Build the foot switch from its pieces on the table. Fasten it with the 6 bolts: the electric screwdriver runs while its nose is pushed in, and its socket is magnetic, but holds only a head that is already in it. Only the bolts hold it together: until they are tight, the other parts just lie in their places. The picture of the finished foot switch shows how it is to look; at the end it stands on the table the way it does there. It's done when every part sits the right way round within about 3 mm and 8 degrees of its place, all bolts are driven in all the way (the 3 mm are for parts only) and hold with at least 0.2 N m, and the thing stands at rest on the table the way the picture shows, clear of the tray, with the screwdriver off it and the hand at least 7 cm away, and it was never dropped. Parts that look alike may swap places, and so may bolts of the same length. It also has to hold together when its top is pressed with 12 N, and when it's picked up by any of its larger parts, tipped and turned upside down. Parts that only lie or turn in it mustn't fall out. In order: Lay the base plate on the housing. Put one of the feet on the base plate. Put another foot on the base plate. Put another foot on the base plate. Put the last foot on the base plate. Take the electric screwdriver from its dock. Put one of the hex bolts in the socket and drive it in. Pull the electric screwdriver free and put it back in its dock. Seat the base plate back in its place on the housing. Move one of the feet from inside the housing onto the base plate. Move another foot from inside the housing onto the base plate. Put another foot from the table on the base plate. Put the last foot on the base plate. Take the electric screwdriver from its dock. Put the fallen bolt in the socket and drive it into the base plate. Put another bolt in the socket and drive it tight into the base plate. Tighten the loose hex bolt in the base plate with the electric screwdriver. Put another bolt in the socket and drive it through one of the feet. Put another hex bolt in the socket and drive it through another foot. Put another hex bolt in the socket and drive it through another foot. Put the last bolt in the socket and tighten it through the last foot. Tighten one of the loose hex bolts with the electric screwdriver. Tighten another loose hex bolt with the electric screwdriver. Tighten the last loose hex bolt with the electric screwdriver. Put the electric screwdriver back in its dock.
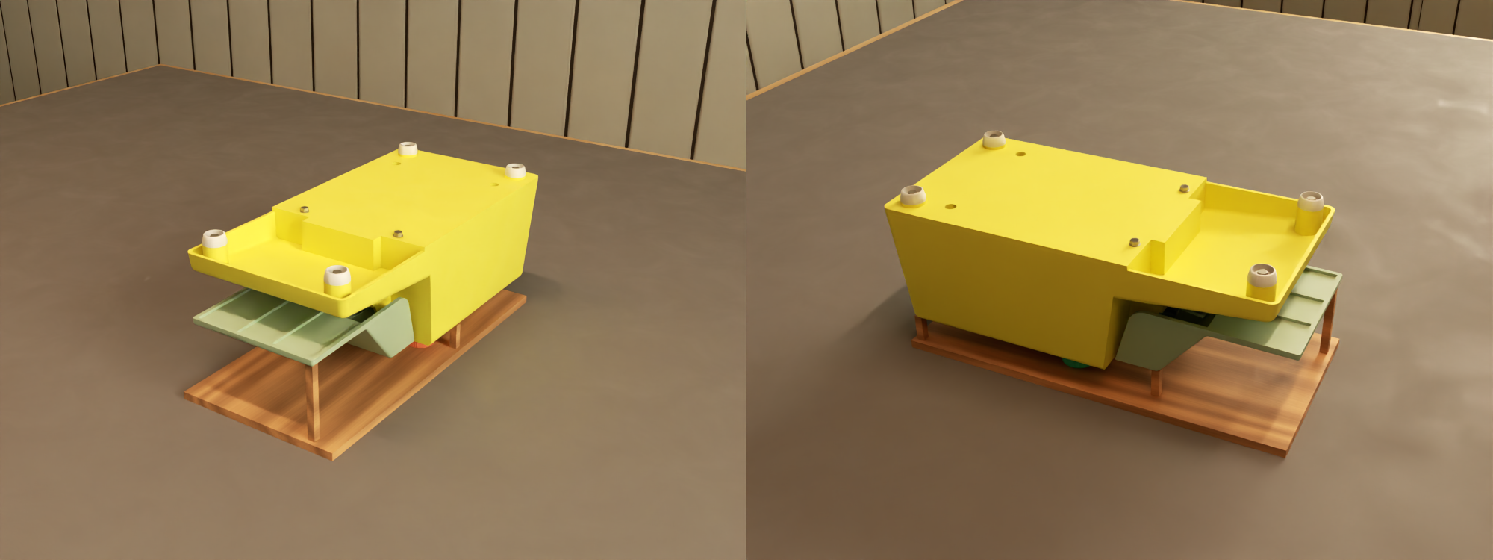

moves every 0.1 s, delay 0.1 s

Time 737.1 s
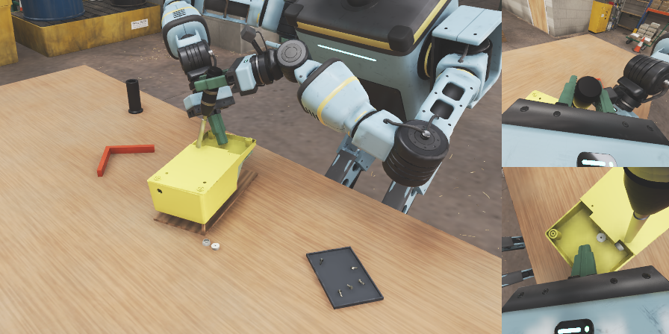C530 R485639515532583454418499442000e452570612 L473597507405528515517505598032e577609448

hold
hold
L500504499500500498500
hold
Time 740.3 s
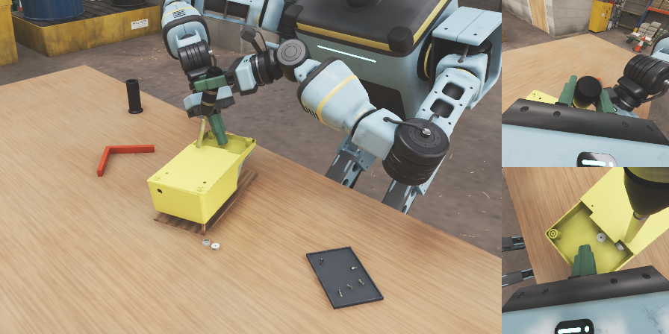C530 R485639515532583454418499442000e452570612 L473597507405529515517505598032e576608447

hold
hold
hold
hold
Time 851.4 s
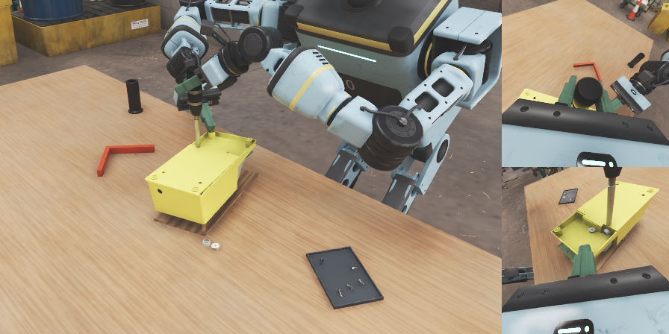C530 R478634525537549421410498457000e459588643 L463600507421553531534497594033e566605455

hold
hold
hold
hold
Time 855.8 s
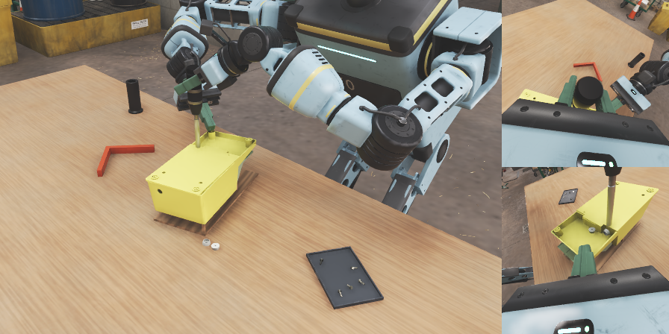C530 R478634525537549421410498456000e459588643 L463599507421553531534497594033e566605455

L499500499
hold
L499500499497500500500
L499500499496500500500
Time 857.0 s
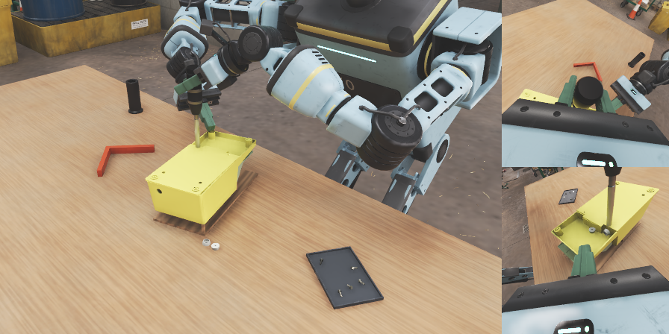C530 R478634525537549421410499456000e459588643 L463600507421553530534497594033e566605455

hold
hold
hold
hold
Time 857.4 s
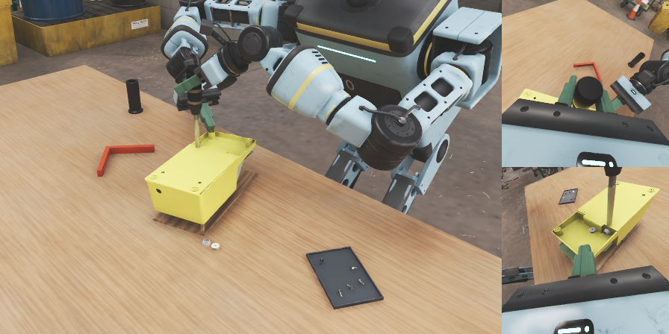C530 R478634525538549421410499456000e459588643 L463599507421553531534497594033e566605455

hold
hold
hold
hold
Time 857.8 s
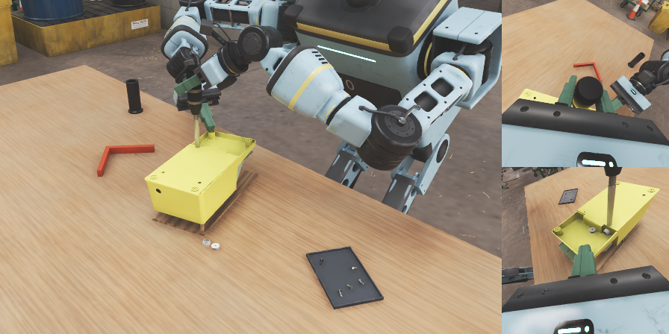C530 R478634525537549421410499456000e459588643 L463599507421553530534497594033e566605455

hold
hold
hold
hold
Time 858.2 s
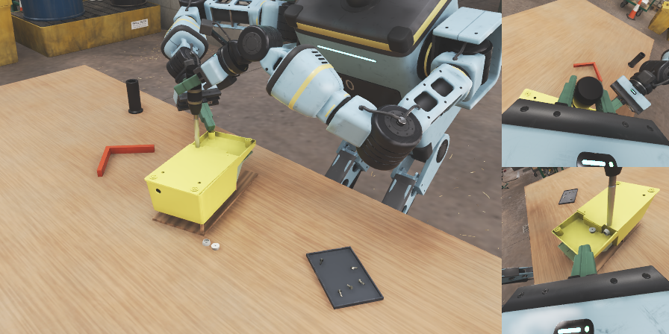C530 R478634525537549421410499456000e459588643 L463599507421553530534497594033e566605455

hold
hold
hold
hold
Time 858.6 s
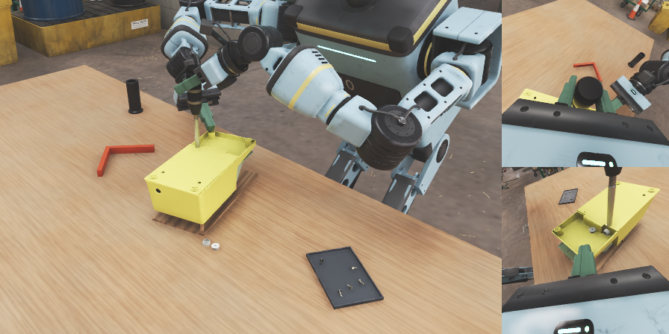C530 R478634525537549421410499456000e459588643 L463599507421553531534497594033e566605455

hold
hold
hold
hold
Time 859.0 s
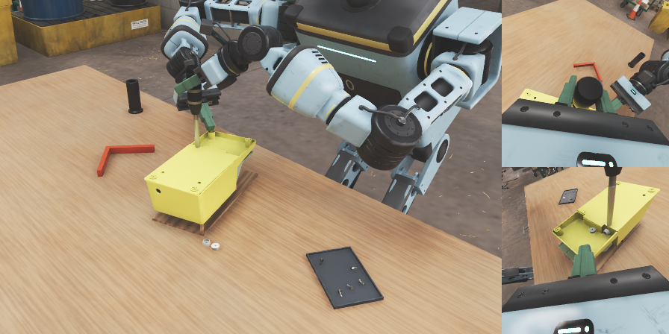C530 R478634525537549421410499456000e459588643 L463599507421553530534497594033e566604455

hold
hold
hold
hold
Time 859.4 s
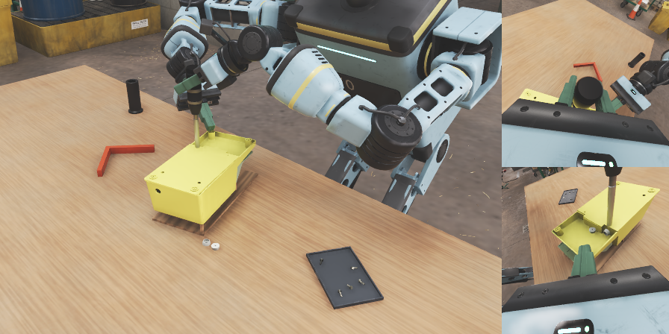C530 R478634525537549421410499456000e459588643 L463599507421553530534497594033e566604455

hold
hold
hold
hold
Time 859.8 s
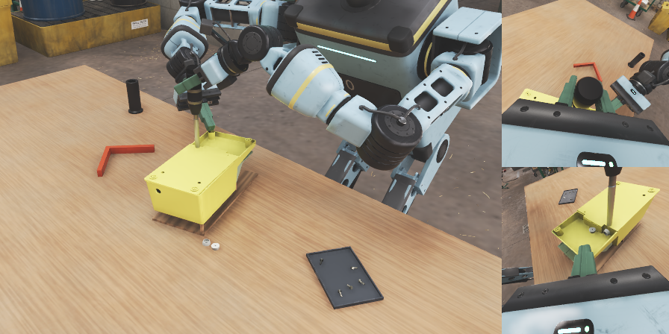C530 R478634525537549421410499456000e459588643 L463599507421553531534497594033e566604455

hold
hold
hold
hold
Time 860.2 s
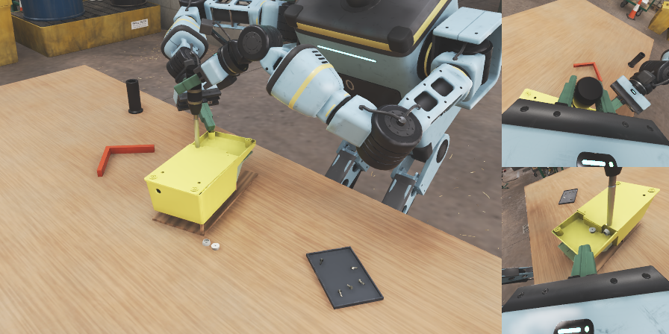C530 R478634525537549421410499456000e459588643 L463599507421553530534497594033e566604455

hold
hold
hold
hold
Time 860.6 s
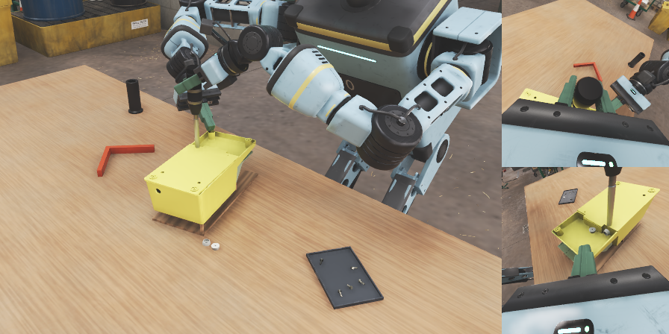C530 R478634525537549421410498456000e459588643 L463599507421553530534497594033e566604455

hold
hold
hold
L499500498497500500500
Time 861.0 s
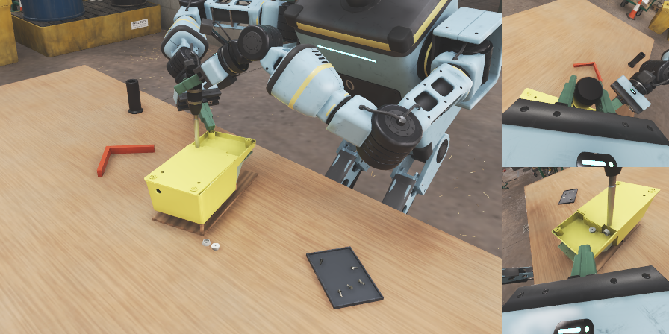C530 R478634525537549421410498456000e459588643 L463599507421554530534497594033e566604455

L499500497498500500500
L498500496
L498500496499500499500
L498501495
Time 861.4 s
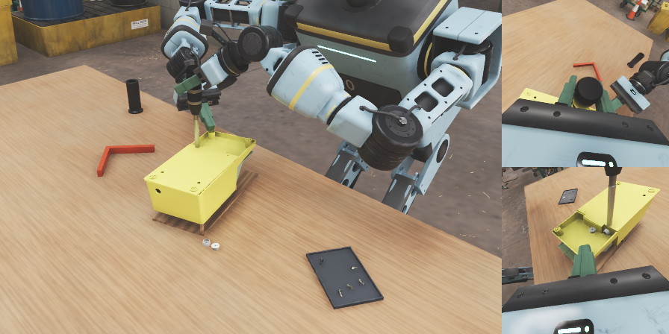C530 R478634525537549421410498457000e459588643 L463599507421553531535496594033e566605455

L499501495499500500500
hold
L498501496500499499500
hold
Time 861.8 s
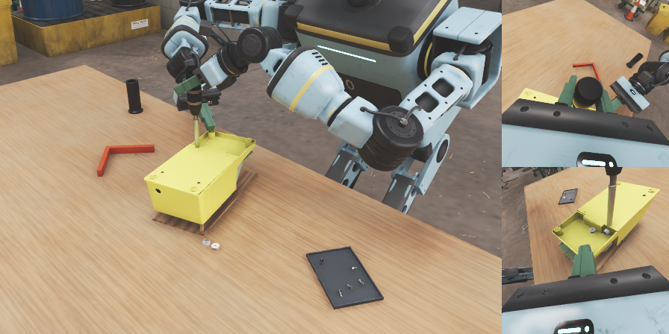C530 R478634525537549421410498457000e459588643 L463599506422553532535495594033e566605454

L499501497
hold
hold
hold
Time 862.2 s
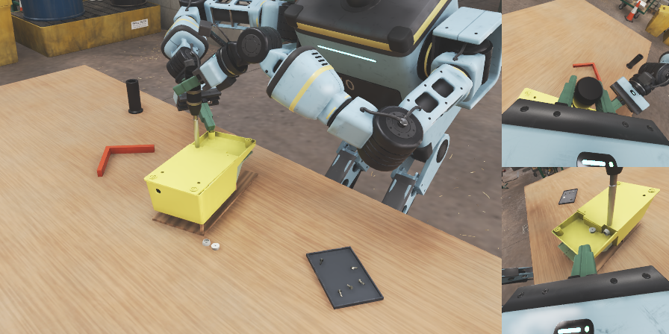C530 R478634525537549421410498457000e459588643 L463599506421553532534494594033e566605454

hold
hold
hold
hold
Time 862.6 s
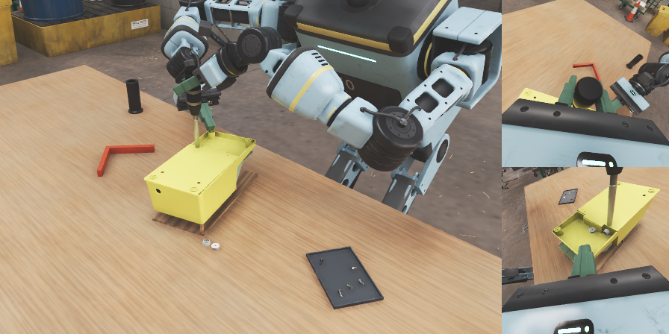C530 R478634525537549421410498457000e459588643 L463599506421553532534494594033e566605454

hold
hold
hold
L500501497499500499500
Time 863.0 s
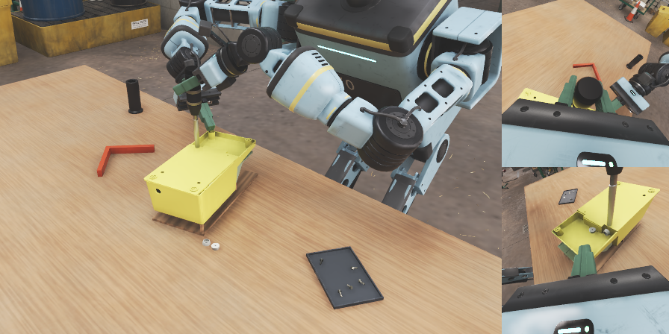C530 R478634525537549421410498457000e459588643 L463599506421553532534494594033e566605454

hold
hold
hold
hold
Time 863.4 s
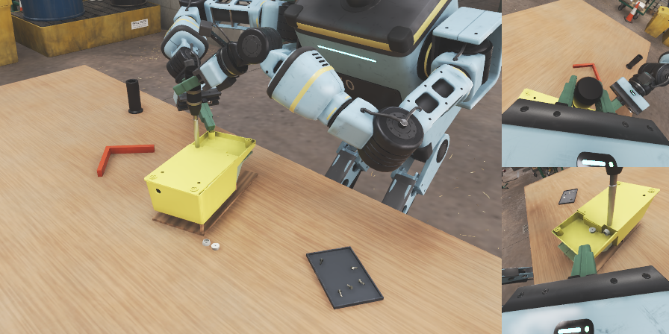C530 R478634525537549421410498457000e459588643 L463599506421552532535494594033e566605454

hold
hold
hold
hold
